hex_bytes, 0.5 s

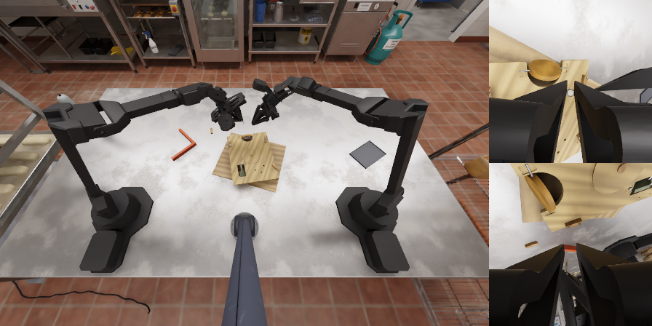R 38 512 498, -68 70 -24, 6 -27 -96, 11. L -15 504 504, 53 83 18, 82 -56 13, 6. Head 0 60. Camera 1412, 0 87 50, 100 0 0

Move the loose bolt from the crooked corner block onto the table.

8CC9CD8A47979BE42AD6372376473383B7E1BFCFFF800800
